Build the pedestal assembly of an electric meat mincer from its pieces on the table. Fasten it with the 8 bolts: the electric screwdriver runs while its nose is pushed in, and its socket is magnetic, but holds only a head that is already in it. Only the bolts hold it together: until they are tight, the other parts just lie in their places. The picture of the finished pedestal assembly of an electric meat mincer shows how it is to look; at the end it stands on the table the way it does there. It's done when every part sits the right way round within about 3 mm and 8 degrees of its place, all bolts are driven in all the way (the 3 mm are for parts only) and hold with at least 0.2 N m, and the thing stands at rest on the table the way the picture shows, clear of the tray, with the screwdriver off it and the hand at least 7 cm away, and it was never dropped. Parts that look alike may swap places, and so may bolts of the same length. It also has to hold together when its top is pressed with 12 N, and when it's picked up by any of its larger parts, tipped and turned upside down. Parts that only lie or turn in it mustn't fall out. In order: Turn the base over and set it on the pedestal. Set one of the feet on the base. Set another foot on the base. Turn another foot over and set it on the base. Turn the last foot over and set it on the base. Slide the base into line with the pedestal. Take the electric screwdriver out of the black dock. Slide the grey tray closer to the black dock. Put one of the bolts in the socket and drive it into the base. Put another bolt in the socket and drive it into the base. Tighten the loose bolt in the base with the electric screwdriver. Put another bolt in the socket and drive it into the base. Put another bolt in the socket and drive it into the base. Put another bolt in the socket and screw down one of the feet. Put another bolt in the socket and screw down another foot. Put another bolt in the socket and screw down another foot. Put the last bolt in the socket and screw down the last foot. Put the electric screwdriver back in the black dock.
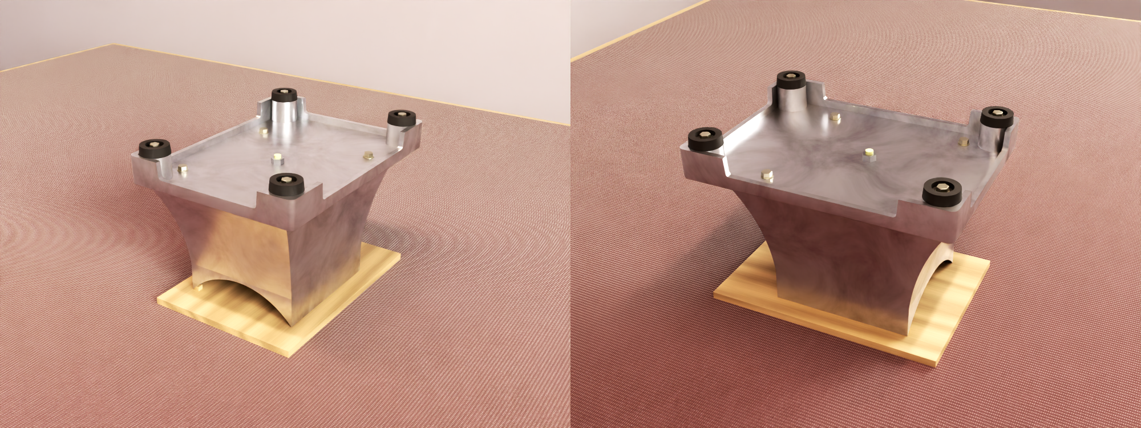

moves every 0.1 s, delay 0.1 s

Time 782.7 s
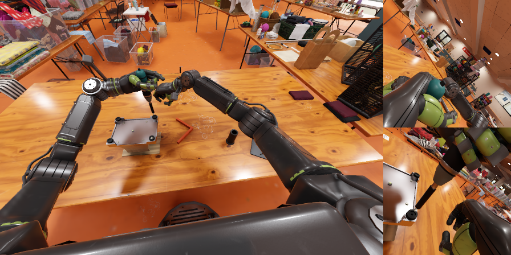C552 R462611378476597510410474536004t517533607i518561608m506544574r490540566l479539559e552580318 L468565354593500462462503407020t515478624i515429625m506456574r490463571l478467568e401593279 E492552

hold
hold
Lr500494489
Lt500500501
Lm501500499
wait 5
Lm499500498
L502501499r499495489
L502504499
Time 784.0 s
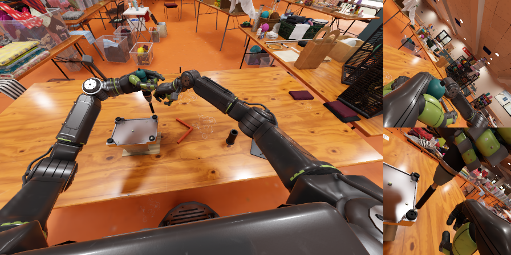C552 R462611378476597510410474536004t517533607i518561608m506544574r490540566l479539559e552580318 L468565354593500462462503407020t515478625i515429625m507456575r491463571l478467568e401593279 E492552

L502506498
L502505498
L501503498
L500500499t500499499
L499499499
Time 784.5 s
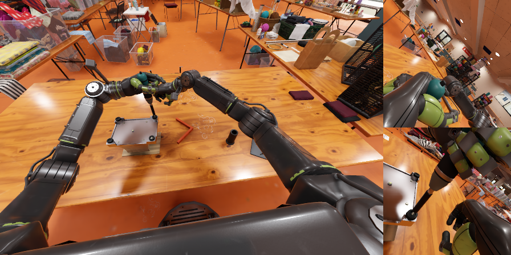C552 R462611378476597510410474536004t517533607i518561608m506544574r490540566l479539559e552580318 L469568354593500462462503407020t515478625i515429625m506456574r490463571l478467568e401595279 E492552

L500500499
hold
L501500498
hold
Lm501500498
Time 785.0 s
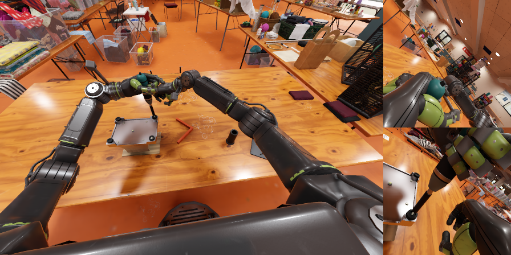C552 R462611378476597510410474536004t517533607i518561608m506544574r490540566l479539559e552580318 L468569354593500462462503407019t515477624i515429625m506456574r490463571l478467568e401595279 E492552

hold
Lt500501501
Ll500494485
Lm500500498
Lt501500500
Lm499500498
L501499499
Lt500499500
Ll501494485
L501496499
R501499499 L501493499
L502490499e497493503
L502490499t499499500
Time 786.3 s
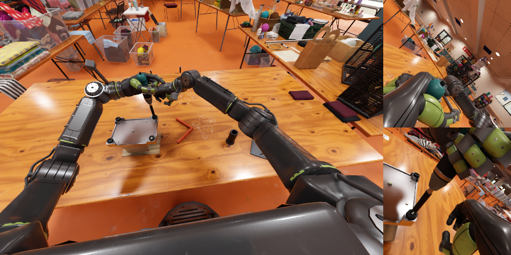C552 R462611378476597510410474536004t517533607i518561608m506544574r490540566l479539559e552580318 L468569354593500462462503407020t516478625i515429625m506456574r490463571l478467568e401594279 E492552

L502490499
L502491499
L502493499m501500499r500494489
hold
hold
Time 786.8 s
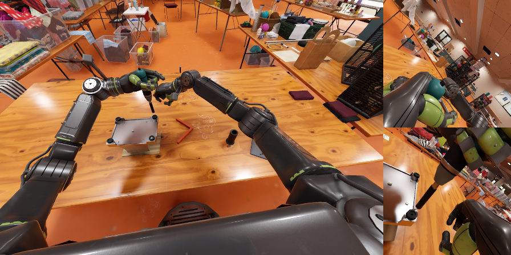C552 R462611378476597510410474536004t517533607i518561608m506544574r490540566l479539559e552580318 L469565354593500462462503407020t515478625i515429625m506456574r490463571l478467568e400592280 E492552

hold
hold
hold
Lm499500498
hold
Lr499495489
hold
Lt501499499
hold
hold
hold
hold
Lt500501500
Lt500501501
Lm501500498
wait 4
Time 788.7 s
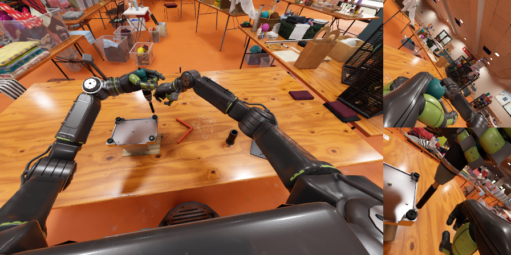C552 R462611378476597510410474536004t517533607i518561608m506544574r490540566l479539559e552580318 L469565354593500462462503407020t515478625i515429625m507456574r490463571l478467568e400592280 E492552

hold
Lm499500498
Lt499499500r500495489
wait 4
Lm500499499
hold
Lt501500500
hold
hold
hold
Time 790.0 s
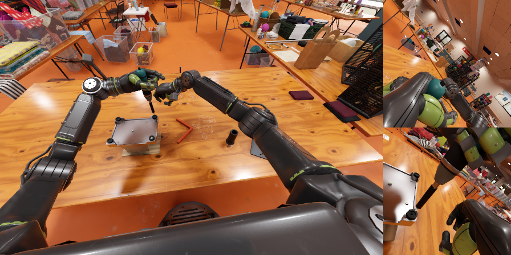C552 R462611378476597510410474536004t517533607i518561608m506544574r490540566l479539559e552580318 L469565354593500462462503407020t515478625i515428625m506456575r491463571l478467568e400592280 E492552

Lm501500498
L501500498
L501502498t500499499
L501504498m500500498r499495488
L501505498
L501505498
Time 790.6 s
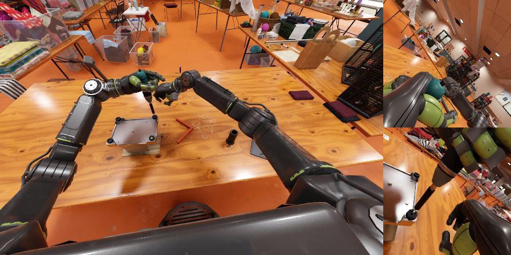C552 R462611378476597510410474536004t517533607i518561608m506544574r490540566l479539559e552580318 L469567354593500462462503407020t515477624i515428625m507456574r490463571l478467568e400593279 E492552

L501503499
L501501499t500500501
L500500499
L500500499m499500498l500494485
L499499499
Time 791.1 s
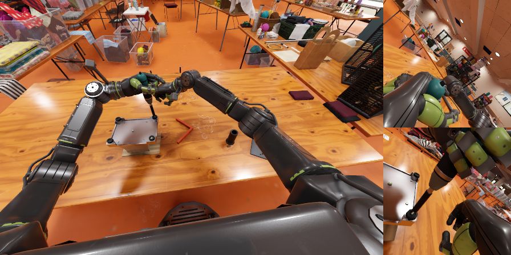C552 R462611378476597510410474536004t517533607i518561608m506544574r490540566l479539559e552580318 L468569354593500462462503407020t515478625i515428625m507456574r490463571l478467568e401594279 E492552

L500499499
L501500499
L502500498r500494489
Ll501494485
hold
Lt499500500m500500498
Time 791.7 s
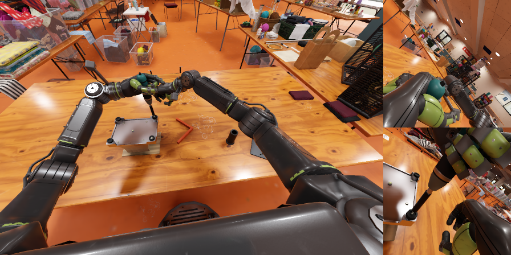C552 R462611378476597510410474536004t517533607i518561608m506544574r490540566l479539559e552580318 L468569354593500462462503407020t515478625i515429625m506456574r491463571l478467568e401594278 E492552

hold
Lm501500498
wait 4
Lt500499499
Lr499495489
L501499498m499500499
L501499497
L501500497t501500500
L501501498
L502502499t501500501
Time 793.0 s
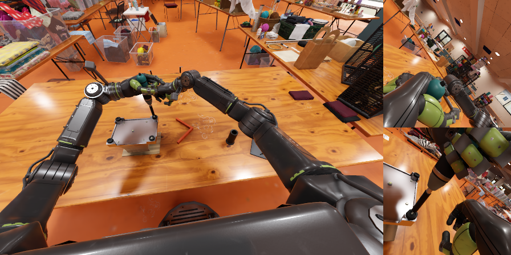C552 R462611378476597510410474536004t517533607i518561608m506544574r490540566l479539559e552580318 L468569354593501462462503408019t515477624i515429625m506456575r490463571l478467568e400595278 E492552

L502503499
L502504499t500500501m500500498
L501504499
L501504500
L501503501
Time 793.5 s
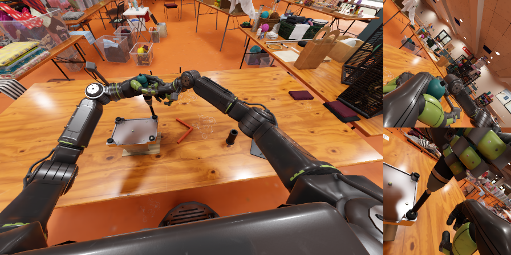C552 R461611378476597510410474536004t517533607i518561608m506544574r490540566l479539559e552580318 L468570354593501462462504408020t515478625i515429625m506456574r490463571l478467568e401595278 E492552

hold
L502502499m501500498
L503497497t499499499
L502497496
L501497496
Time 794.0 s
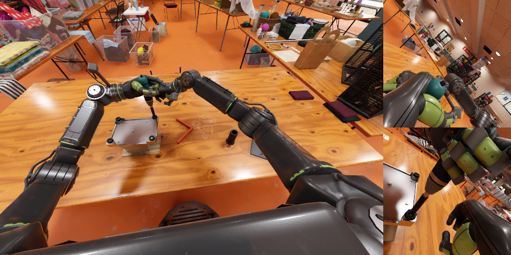C552 R461611378476597510410474536004t517533607i518561608m506544574r490540566l479539559e552580318 L469571354593500462462503407020t515478625i515429625m507456574r490463571l478467568e401595278 E492552

L499498497r500495489
L498499498
L497499500m499500499
L499499502
L501499502
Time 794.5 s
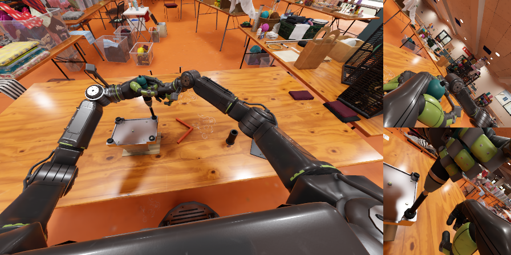C552 R462611378476597510410474536004t517533607i518561608m506544574r490540566l479539559e552580318 L468571353593500462462503407020t515477624i515429625m506456574r491463571l478467568e400596277 E492552

L502499502t501500500
L503498502
L505499500
L505500498
L504500496t500500501
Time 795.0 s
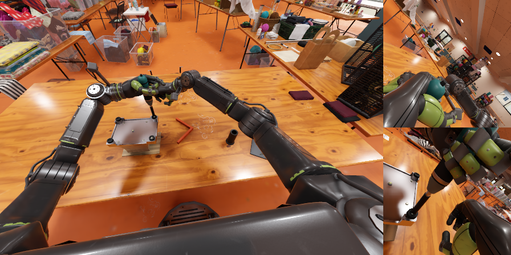C552 R462611378476597510410474536004t517533607i518561608m506544574r490540566l479539559e552580318 L468571355593500462462502407020t515478624i515429625m506456575r491463571l478467568e401595279 E492552

L503500495m500500498
L501500496
L500500497l501494485
L500500498m501499498
L500500499
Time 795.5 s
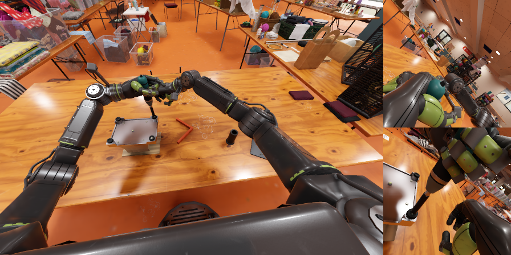C552 R461611378476597510410474536004t517533607i518561608m506544574r490540566l479539559e552580318 L468571353592502462462504408021t515478625i515429625m506457575r491463571l479467568e401595278 E492552

L500501500
L501502499t500499499
hold
L501502499
L501502498m499500498l501494485
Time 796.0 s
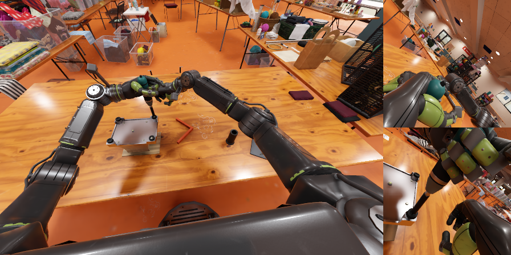C552 R462611378476597510410474536004t517533607i518561608m506544574r490540566l479539559e552580318 L468572354593501462462503408020t515478624i515429625m507456574r491463571l479467568e401595278 E492552

Lr499495489
L501502498
hold
L501502499
hold
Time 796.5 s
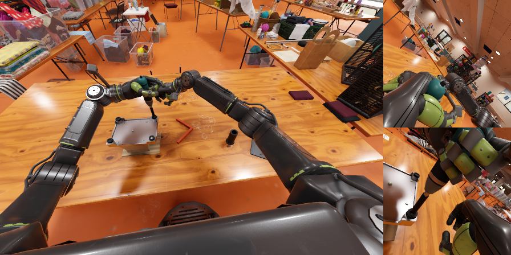C552 R462611378476597510410474536004t517533607i518561608m506544574r490540566l479539559e552580318 L468572353593502462462503408020t515478624i515429625m506456574r490463571l479466568e401596278 E492552

hold
L501502500
L500503500
L500503500l500494485
Lt499499501r499495488
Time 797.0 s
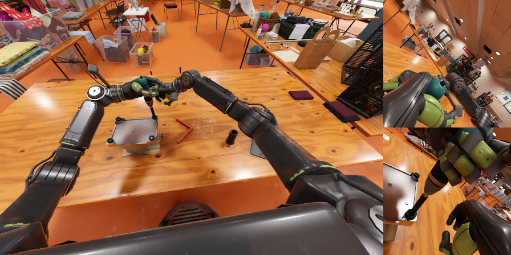C552 R461611378476597510410474536004t517533607i518561608m506544574r490540566l479539559e552580318 L468572354593501462462503408020t515478624i515429625m506456574r490463571l479466568e401596278 E492552

hold
hold
L500503499m501500498
Ll500494484
L500503499
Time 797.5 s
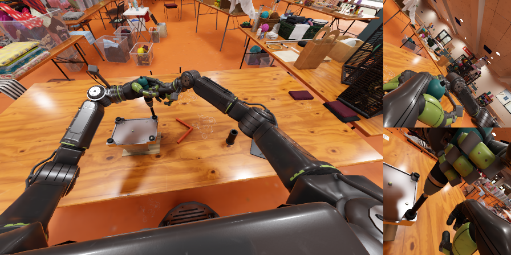C552 R461611378476597510410474536004t517533607i518561608m506544574r490540566l479539559e552580318 L468573354593501462462503407020t514478625i515429625m506456574r490463571l479466568e401596278 E492552

Lt500499499
L500503500r500495488
Lm499501498
L500503499
Lt501500500
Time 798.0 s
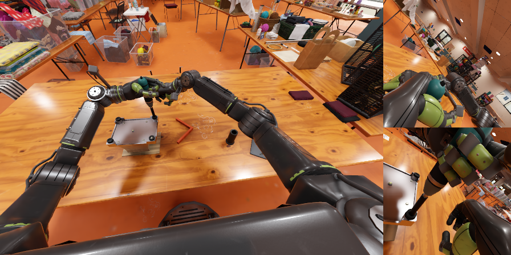C552 R461611378476597510410474536004t517533607i518561608m506544574r490540566l479539559e552580318 L468573354593501462462503407019t515477624i515429625m506457574r491463571l479467568e401596278 E492552

L500504499m500500498
Ll501494484
hold
hold
L500503500
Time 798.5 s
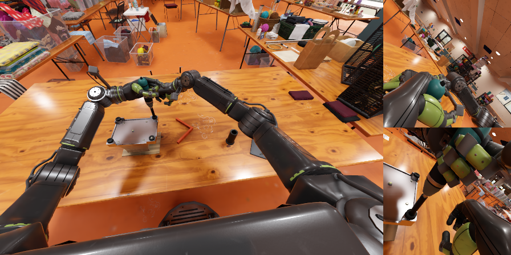C552 R461611378476597510410474536004t517533607i518561608m506544574r490540566l479539559e552580318 L468573354593501462462503408019t515477624i515429625m506457574r491463571l479466568e401596278 E492552

L500504500
Ll500494484
Lm500499498r499495489
L500504500
Lt499500500
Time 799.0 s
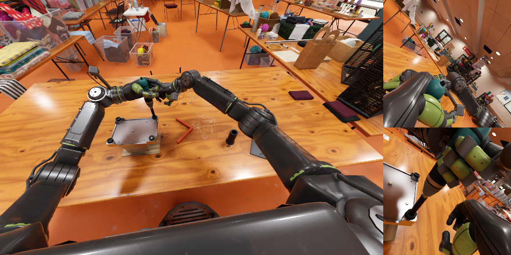C552 R461611378476597510410474536004t517533607i518561608m506544574r490540566l479539559e552580318 L468574354593501462462503408020t515477624i515429625m506456574r491463571l479466568e401596278 E492552

hold
hold
Lm500500499
hold
Lt500501500
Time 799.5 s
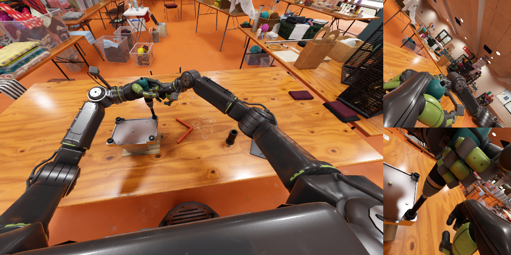C552 R461611378476597510410474536004t517533607i518561608m506544574r490540566l479539559e552580318 L468574354593501462462503407020t515477624i515429625m506456574r490463571l479466568e401596278 E492552

Lt500501501l500495484
hold
hold
hold
hold
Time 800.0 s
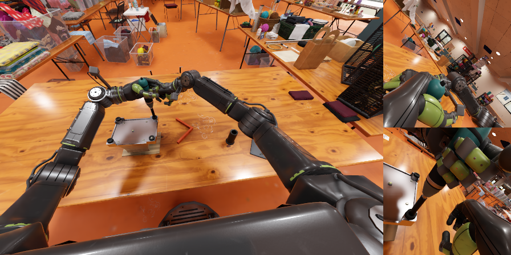C552 R461611378476597510410474536004t517533607i518561608m506544574r490540566l479539559e552580318 L468574354593501462462503407021t515479625i515429625m506456574r490463571l479467568e401596278 E492552

Lt501498499
hold
Ll501494484
Lt500499500
hold
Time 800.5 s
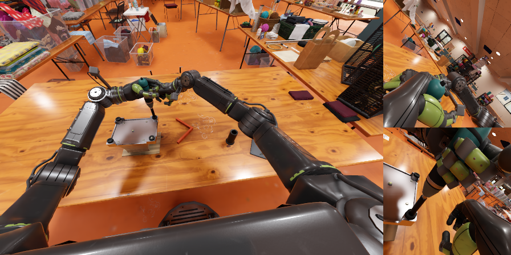C552 R461611378476597510410474536004t517533607i518561608m506544574r490540566l479539559e552580318 L468574354593501462462503407020t515478624i515428625m506456575r490463571l479466569e401597278 E492552

Lm500500498
hold
hold
hold
L500503500
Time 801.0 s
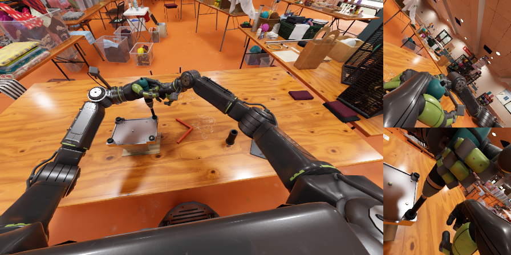C552 R461611378476597510410474536004t517533607i518561608m506544574r490540566l479539559e552580318 L468574354593501462462503407020t515477624i515428625m506456574r490463571l479466568e401597278 E492552

hold
Lr499495488
Ll500495483
Lt499500500
Lm500499498
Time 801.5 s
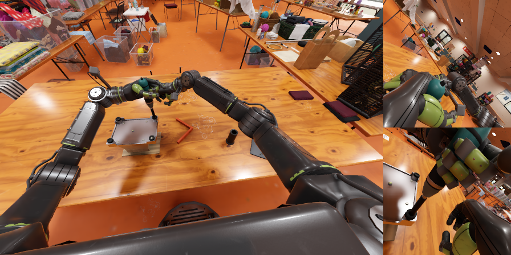C552 R461611378476597510410474536004t517533607i518561608m506544574r490540566l479539559e552580318 L468574354593501462462503407020t515477624i515428625m506456574r490463571l479467568e401596278 E492552

L500503499l500494484
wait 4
Ll501494484
hold
hold
hold
Lt500501500r500495489
Lm500500499
Ll500494484
Lt501500500
hold
Lt501499500
Lm500500498
Lt500499500
hold
hold
Lr499495489
hold
hold
Lt499499500
hold
hold
hold
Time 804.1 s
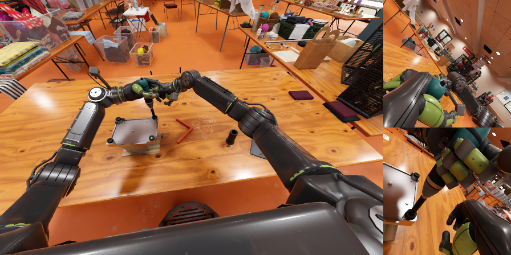C552 R461611378476597510410474536004t517533607i518561608m506544574r490540566l479539559e552580318 L468574354593501462462503408020t515478624i515428625m506456574r491463571l479467568e401597278 E492552

Ll501494484
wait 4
Lm499499499
hold
L500501500
L500498500l500494485
L500496500
L500495500m500500498
L500493499t501500500
L500489498m501500498
